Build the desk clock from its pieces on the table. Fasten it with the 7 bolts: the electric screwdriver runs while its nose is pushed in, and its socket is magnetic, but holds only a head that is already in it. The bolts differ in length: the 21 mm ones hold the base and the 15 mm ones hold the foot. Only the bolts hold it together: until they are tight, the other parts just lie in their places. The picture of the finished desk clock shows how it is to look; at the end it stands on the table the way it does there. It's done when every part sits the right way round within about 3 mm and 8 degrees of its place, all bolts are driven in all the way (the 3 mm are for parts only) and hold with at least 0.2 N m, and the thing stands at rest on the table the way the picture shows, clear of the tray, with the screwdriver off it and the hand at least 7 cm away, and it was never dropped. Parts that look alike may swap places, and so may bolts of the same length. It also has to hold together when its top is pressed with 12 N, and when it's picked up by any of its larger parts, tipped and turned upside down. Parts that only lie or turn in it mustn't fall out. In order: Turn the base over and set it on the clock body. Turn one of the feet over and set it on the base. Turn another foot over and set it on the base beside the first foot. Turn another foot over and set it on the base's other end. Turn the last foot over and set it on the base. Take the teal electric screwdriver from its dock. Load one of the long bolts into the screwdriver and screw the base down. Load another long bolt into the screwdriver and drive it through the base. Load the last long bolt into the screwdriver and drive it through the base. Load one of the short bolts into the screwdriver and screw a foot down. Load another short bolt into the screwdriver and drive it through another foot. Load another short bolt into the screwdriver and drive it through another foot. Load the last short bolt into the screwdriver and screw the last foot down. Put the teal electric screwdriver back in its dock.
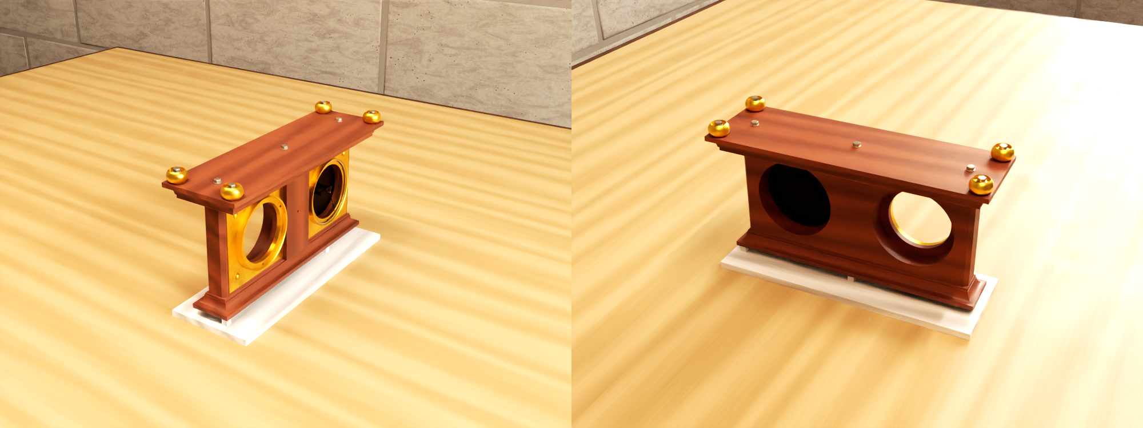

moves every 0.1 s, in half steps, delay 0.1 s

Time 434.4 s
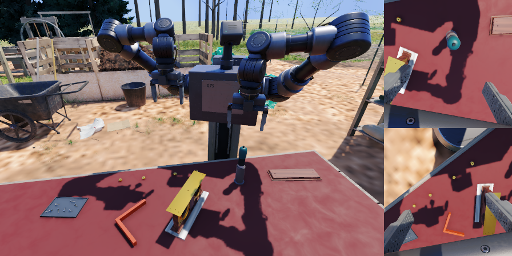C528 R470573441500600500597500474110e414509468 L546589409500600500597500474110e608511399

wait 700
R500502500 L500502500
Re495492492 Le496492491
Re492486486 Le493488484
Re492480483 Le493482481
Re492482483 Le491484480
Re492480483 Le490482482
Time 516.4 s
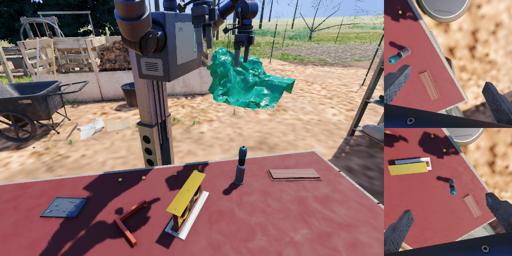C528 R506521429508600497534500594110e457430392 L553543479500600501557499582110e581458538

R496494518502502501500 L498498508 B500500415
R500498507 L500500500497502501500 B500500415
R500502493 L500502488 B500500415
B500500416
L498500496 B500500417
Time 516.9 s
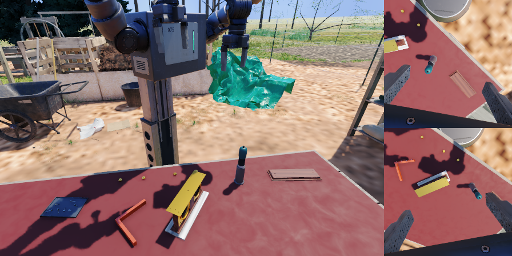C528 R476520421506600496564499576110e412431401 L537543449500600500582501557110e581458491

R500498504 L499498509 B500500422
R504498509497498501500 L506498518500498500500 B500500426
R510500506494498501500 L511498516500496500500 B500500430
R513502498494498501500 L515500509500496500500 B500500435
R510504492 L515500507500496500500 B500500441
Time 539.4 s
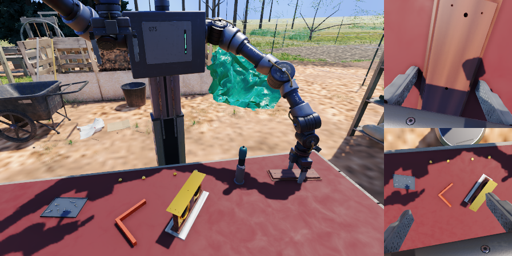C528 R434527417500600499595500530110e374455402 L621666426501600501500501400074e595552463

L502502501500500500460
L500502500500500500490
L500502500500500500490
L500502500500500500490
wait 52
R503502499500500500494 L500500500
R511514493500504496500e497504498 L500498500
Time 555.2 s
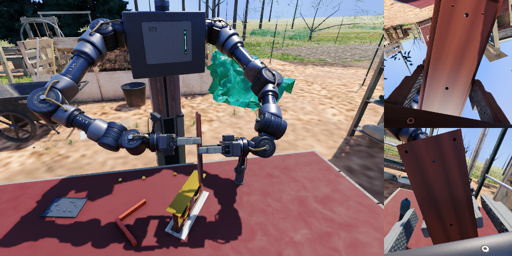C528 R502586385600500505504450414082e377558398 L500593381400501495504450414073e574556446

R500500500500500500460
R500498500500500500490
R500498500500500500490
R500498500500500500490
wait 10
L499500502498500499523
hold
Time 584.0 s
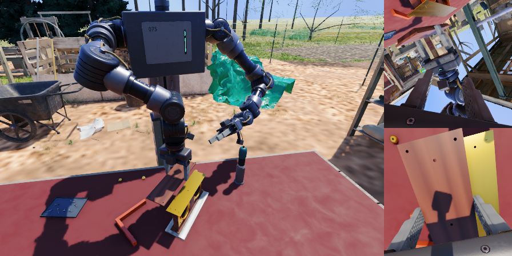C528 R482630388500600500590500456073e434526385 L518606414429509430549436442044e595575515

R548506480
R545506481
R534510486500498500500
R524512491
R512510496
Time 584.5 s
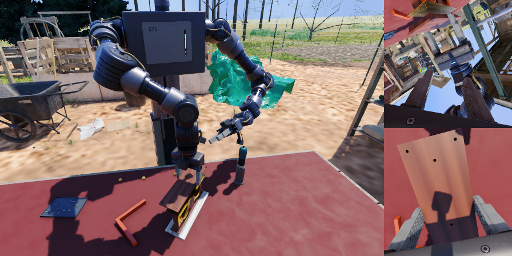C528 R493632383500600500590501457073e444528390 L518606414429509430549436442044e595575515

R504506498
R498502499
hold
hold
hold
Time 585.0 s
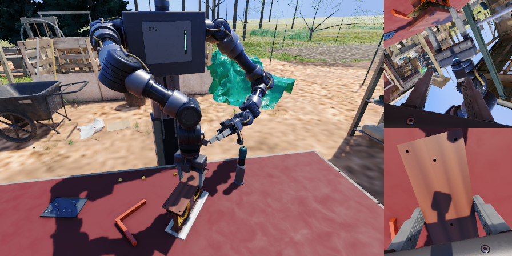C528 R493633383500600500590500457073e444529390 L518606414429509430549436442044e595575515

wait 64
R500500500
R498504499
R499506502
R499506502
R500504500
R500506500
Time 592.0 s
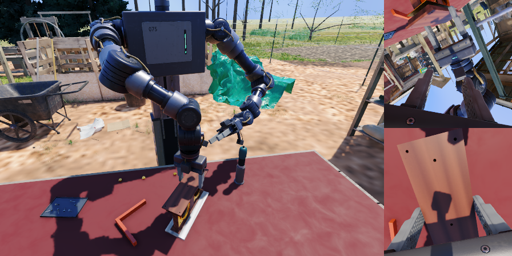C528 R493635383500600500590500457073e444530391 L518606414429509430549436442044e595575515

R500506500
R498506499
R498504499
R498504499
R498504499
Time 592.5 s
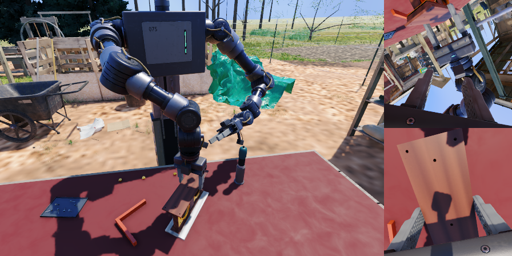C528 R493636383500600500590500456073e445531391 L518606414429509430549436442044e595575515

R498506499
R498508499
R498500499500500500500
hold
hold
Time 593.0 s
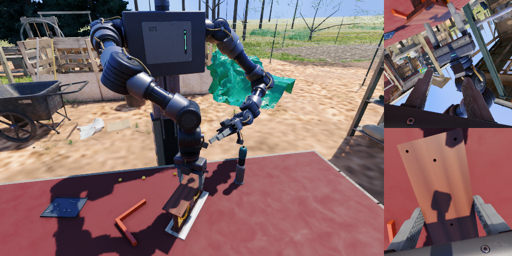C528 R493636383500600500590500456073e445531391 L518606414429509430549436442044e595575515

hold
hold
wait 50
R498500499500500500519
hold
hold
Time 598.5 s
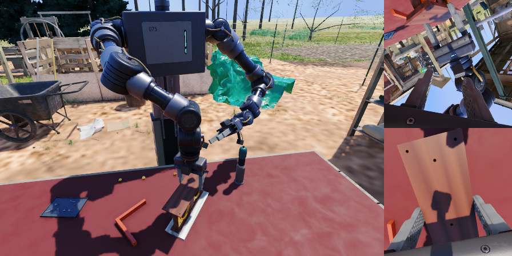C528 R493636383500600500590500456073e445531391 L518606414429509430549436442044e595575515

hold
hold
hold
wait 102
R500498500
R500494500
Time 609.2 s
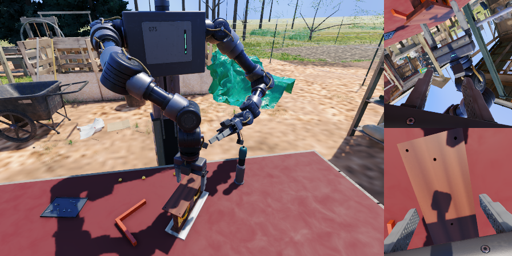C528 R493636383500600500590500456092e445531391 L518606414429509430549436442044e595575515

R500488500
R499484502
R499482502
R499480502
R497478501
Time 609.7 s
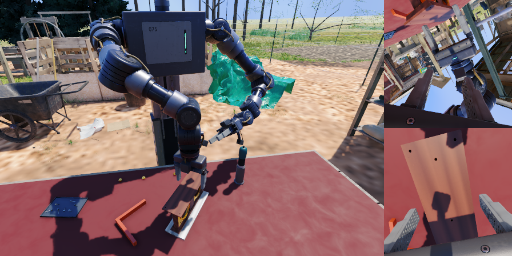C528 R493633383500600500590500456092e444528390 L518606414429509430549436442044e595575515

R496474500500502500500
R484474507499506497460
R463478517500512493460
R437486527499520490460
R416498533497526486500
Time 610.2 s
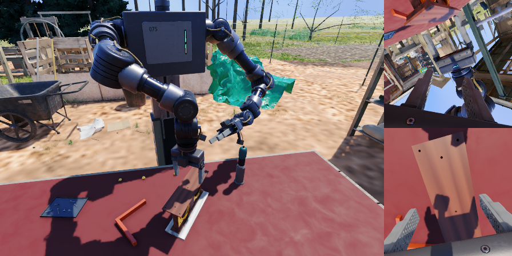C528 R489628385502600499587497452092e433525385 L518606414429509430550436442044e595575515

R406508538499532483500
R402514541500536481500
R404512542501540479462
R404508542502542478500
R405504545504546474500
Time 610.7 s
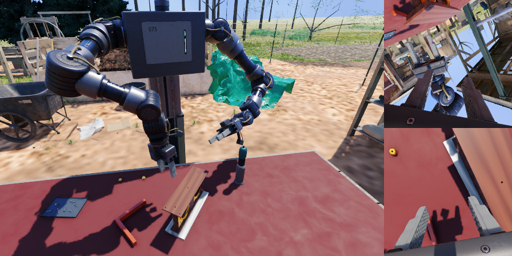C528 R466629394517598495568484429052e400531382 L518606414429509430549436442044e595575515

R406500543507546474500
R406502543508546472500
R406506543510546473500
R406514546512544472500
R407524544513544471500
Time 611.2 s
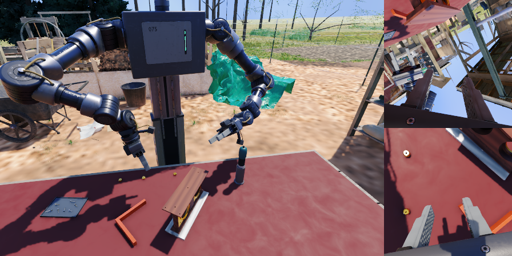C528 R443630405535593490531478407044e360538395 L518606414429509430549436442044e595575515

R409534541513542471500
R410544536513540471500e389512603
R415550532515536472500
R418558530514534473500
R423566530515530476500
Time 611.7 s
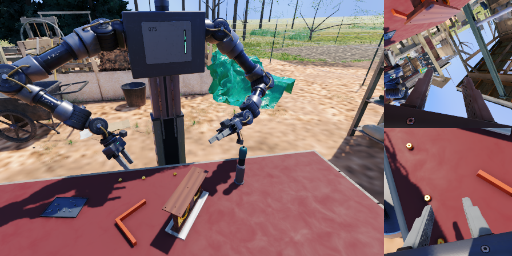C528 R421640414552584486494488401044e335542418 L517606414429509430549435442044e595575515

R430570530513524480500
R443568524510520483500
R466560517507514488500
R486544508504508493500
R499526502
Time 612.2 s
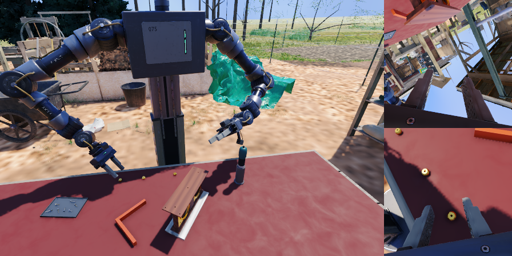C528 R408655420561577484475499403044e333549426 L517606414429509430549436442044e595575515

R502512501
hold
hold
R500500500
hold
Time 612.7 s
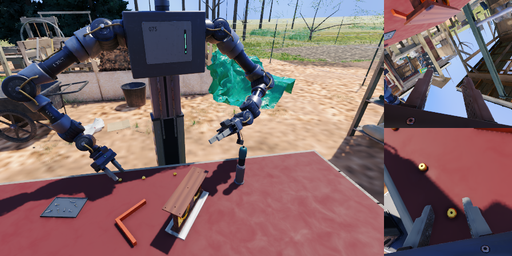C528 R408658420561577483474500403044e333550426 L518606414429509430549436442044e595575515

hold
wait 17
R500502500500500500484
R500506500
R501512498
R499514497
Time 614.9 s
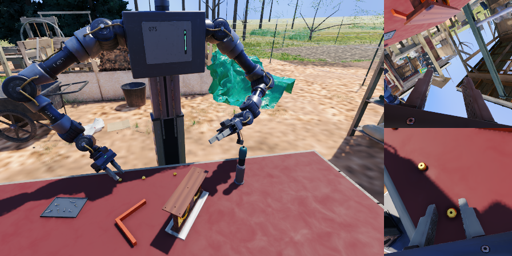C528 R408659420561577483474500403028e334551426 L518606414429509430549436442044e595575515

R499514497
R500512500
R502512501
R500512500
R500512500
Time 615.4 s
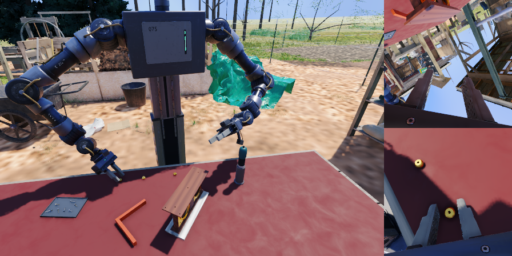C528 R408662420561577483474500403028e336553426 L518606414429509430549436442044e595575515

R500510500
R502508501
R502506501
R502506501
R500506500
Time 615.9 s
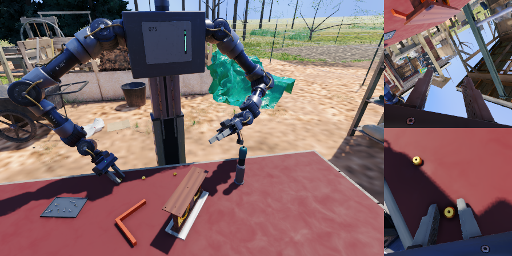C528 R408664420561577483474500403028e337555426 L518606414429509430549436442044e595575515

R498506499
R498506499
R500500500
hold
hold
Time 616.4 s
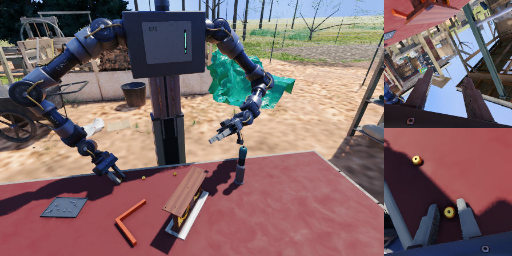C528 R408665420561577483474500403028e337555426 L518606414429509430549436442044e595575515

hold
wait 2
R498500499
hold
R498498499500500500472
hold
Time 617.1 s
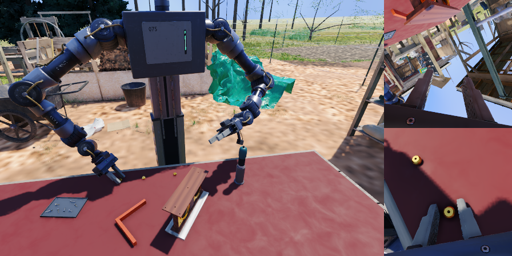C528 R408665420561577483474500403028e337555426 L518606414429509430549436442044e595575515

hold
hold
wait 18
L498494499
R500496500 L496476500
R500490500 L490454494
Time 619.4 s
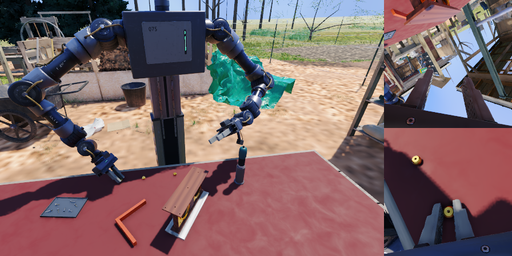C528 R408664420561577483474500403017e337555426 L518606414429509430549436442044e595575515

R500484500 L481432488
R502482501 L469422478
R500480500 L453424466
R503476499501500498500 L436440456
R507470497501502494500 L422466447
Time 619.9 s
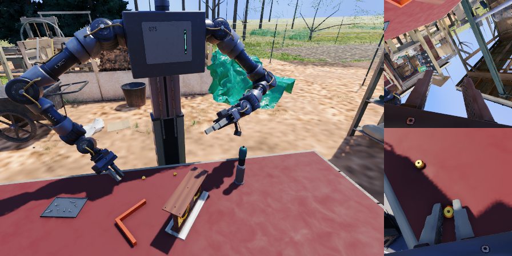C528 R408660420561577483474500403017e334552426 L510589409429509430550436442044e595575507

R521460492502504489500 L419500445
R544446482504508482500 L427536451
R566434473507510474500 L442564460
R585428468510512464500 L462586474
R595426464512512458500 L473598483
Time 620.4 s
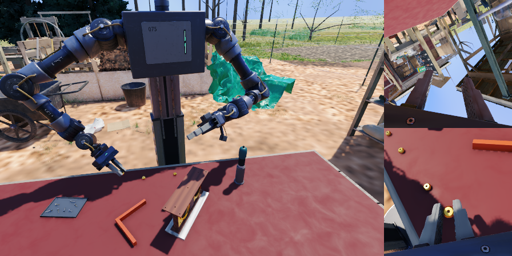C528 R417648416570569482469507405017e333549425 L493595397429509430549436442044e580586495

R598428459515512453500 L475598487
R593432459516512451500 L469578486e457522483
R594430457519512450500 L463544484
R593428459520510449500e539534482 L464512485
R592428458520506449500 L475496491
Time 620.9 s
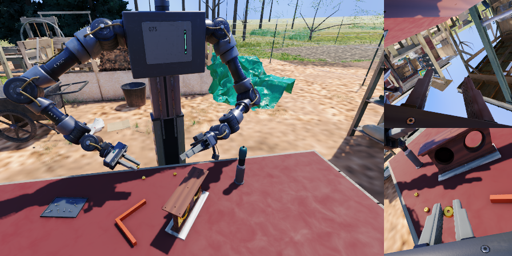C528 R441631406590539482468533411017e340555422 L485612393429509430549435442044e570591492

R591428459520504452500 L488496497
R588432460519502453500
R587434462519502458500
R587436462517500461500
R579440464514500469500
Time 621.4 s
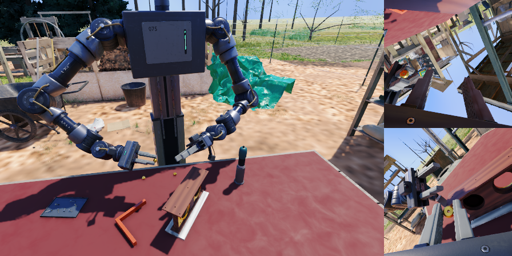C528 R463614396598505483483557420017e353565418 L483612393429509430549436442044e569591491

R563452470509498477500
R542468481506500487500
R523482489
R510492495
R503498499500500500500
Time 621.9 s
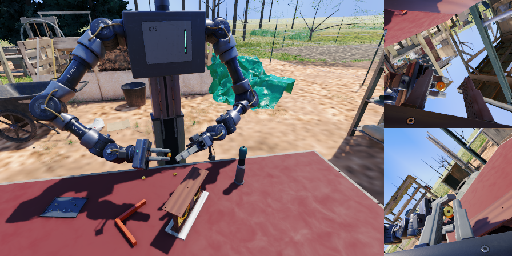C528 R475605391598492483492564424017e360569416 L483612393429509430549436442044e569591491

R502500501
hold
R500500500
hold
hold
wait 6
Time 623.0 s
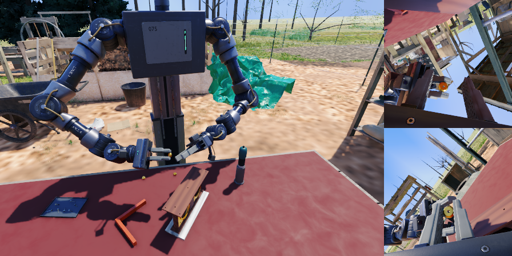C528 R475605391598492483493564424017e360569416 L483612393429509430549436442044e569591491

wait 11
L500500500502500501484
L496498500
L489496498500500500500
L480492495
L473488490
L471488489
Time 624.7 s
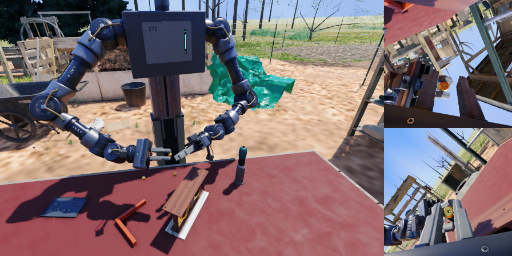C528 R475605391598492483493564424017e360569416 L480611392429509430550436441028e568591490

L475488491
L482490496
L488492497
L492496498
hold
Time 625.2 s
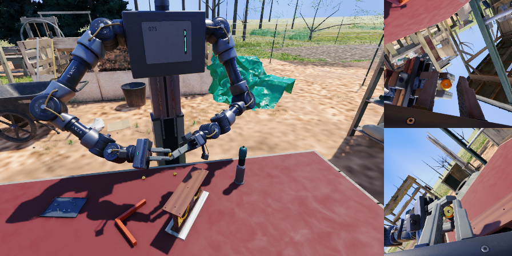C528 R475605391598492483493564424017e360569416 L475608390429509430550436441028e564592487

hold
L500500500500500500472
hold
hold
hold
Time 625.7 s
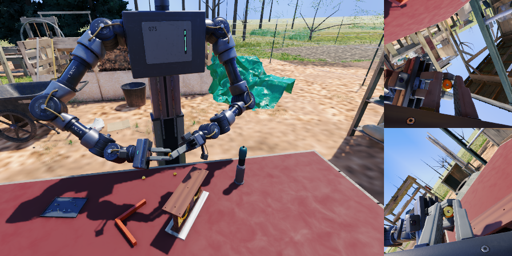C528 R475605391598492483493564424017e360569416 L475608390429509430549436441017e564592487

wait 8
R500500500500500500515
hold
hold
hold
hold
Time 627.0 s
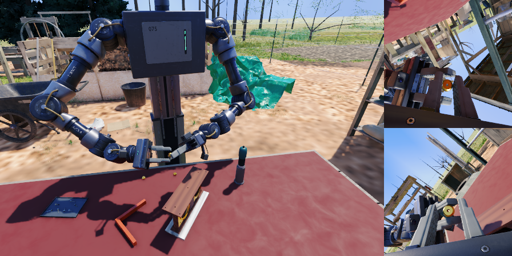C528 R475605391598492483493564424032e360569416 L475608390429509430550436441017e564592487

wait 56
R497498501 L502500501
R494496499 L505502503
R489492495 L509504505
R483490494 L513506506
R476488493 L516506508
R475486491 L519508507
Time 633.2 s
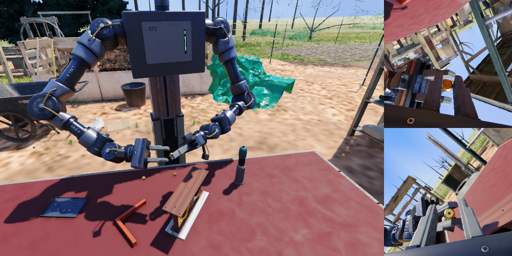C528 R472604390598492483492564424032e357567416 L477609391429509430550436441017e565592489

R473486490 L519508507498500496500
R471490494499500502500 L519512507496500491500
R462504505495498509512 L523516509487502471500
R453528523488498519500 L528518515474504447500
R448554543481496531500e461464502 L531518519463508426500
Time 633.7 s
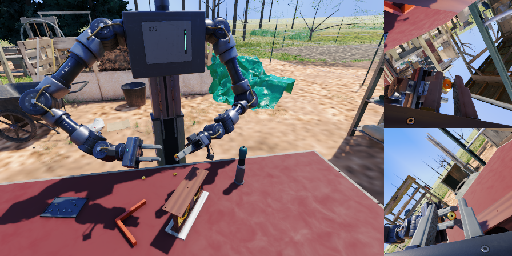C528 R464603389599495484491562422043e350562417 L482612393430514430540427445017e571590490

R447576559477494542500 L530518521461512418500
R449586565471490550500 L525518520464516414500
R452592567468484556500 L522516521465522415500
R452592567467480557500 L522518521466526414500
R453592565469476558500 L521518523468530415500
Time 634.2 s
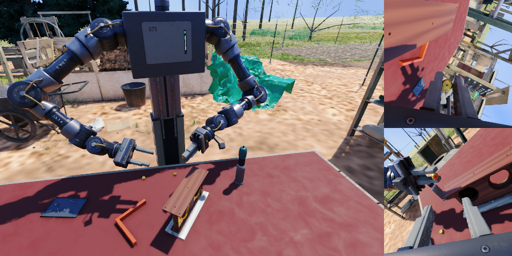C528 R452622403595530489478536409044e343554417 L489616398439538430474408472017e580583486

R451594564472472558500 L521516523470534416500
R451594564473470556500e510492483 L522516521473540418500
R452592562476470551500 L524518522476544417500
R457592555480472544500 L524520522479546419500e518458448
R464584544486476534500 L523522524483550421500
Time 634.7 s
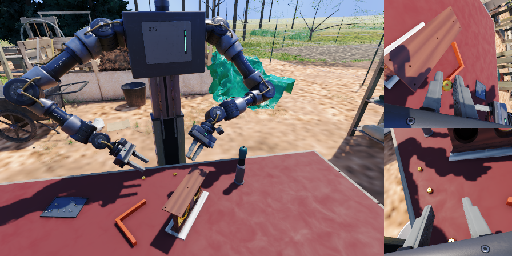C528 R440644419574567497491506401044e345554414 L494621403453561436416446510017e585575478

R477570530493484524500 L523524524485552425500
R489548514496492514500 L518526520489548434500
R496528507 L512528515493538451500
R497512501 L506524509497524467500
L502516504499512486500
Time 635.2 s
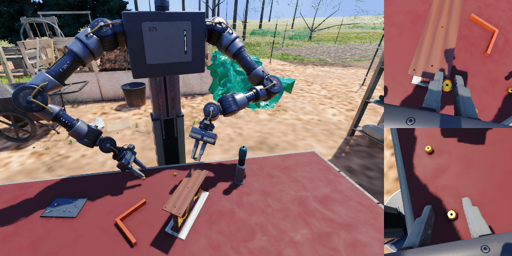C528 R436658424564577500501500400044e349558414 L499626408467576443412497547017e585568467

L501508503
hold
hold
hold
hold
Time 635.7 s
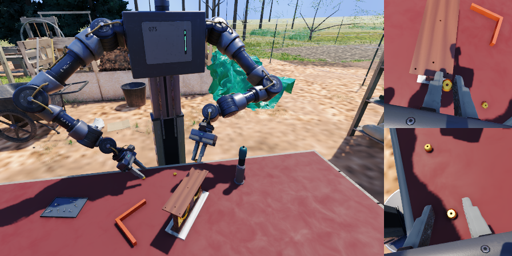C528 R436658424564577500500500400044e349558414 L499628408468577444413500550017e585568467

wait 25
L499500497
L497502493
L494502491
L494502491
L492502490
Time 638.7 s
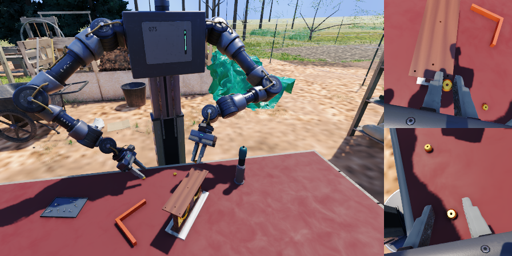C528 R436658424564577500500500400044e349558414 L498628407469577444413500550017e584568466

L493504489
L493504489
L495504490
L494504491
L495506492
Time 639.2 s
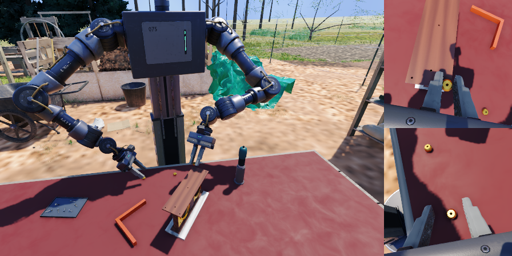C528 R436658424564577500500500400044e349558414 L496630404468577444413500550017e582569464

L497510493
L498512496
L498510499
L500506500
L502504501
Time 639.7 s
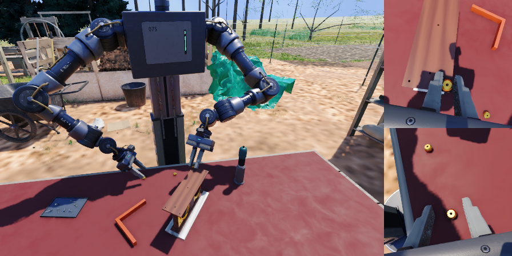C528 R436658424564577500500500400044e349558414 L496632403468577444413500550017e581570464

L502504501
L499504502
L499506502
L499506502
hold
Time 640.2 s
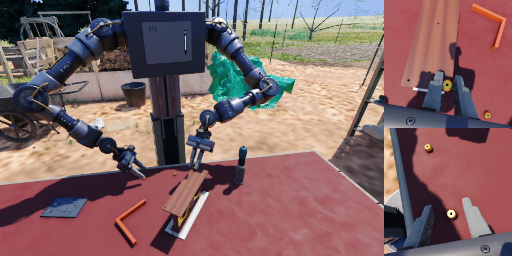C528 R436658424564577500500500400044e349558414 L496633403468577444413500550017e581570465

L500500500
hold
hold
hold
hold
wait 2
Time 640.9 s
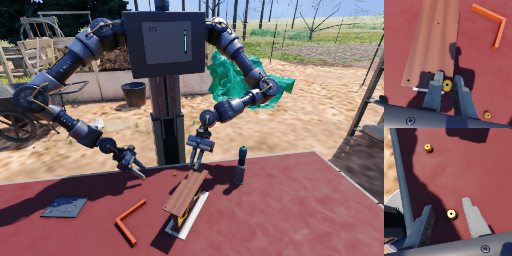C528 R436658424564577500500500400044e349558414 L496633403468577444413500550017e581570465

L500500500500500500515
L502500501500500500508
hold
hold
hold
hold
